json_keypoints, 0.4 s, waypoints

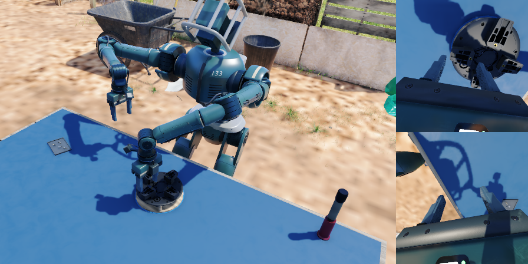R 330 -290 200, 0 0 -100, 98 -18 0, 74. L 549 11 112, 0 -1 -100, -98 19 0, 65. Base. Camera 1257 554 980, -74 -36 -57, -48 87 7
{"right": {"points": [329.6, -290.5, 320.2, 283.3, -281.6, 200.2, 375.9, -298.4, 200.1]}, "left": {"points": [548.3, 11.7, 232.4, 506.9, 18.6, 112.2, 590.3, 2.9, 112.6]}, "base": [0.0, 0.0, 0.000]}

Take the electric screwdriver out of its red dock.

{"right": {"points": [329.6, -290.9, 320.0, 283.0, -282.2, 200.2, 375.6, -299.2, 199.9]}, "left": {"points": [547.3, 11.6, 232.7, 506.8, 18.3, 112.2, 590.1, 1.8, 113.2]}, "base": [-6.8, -39.1, 0.000]}
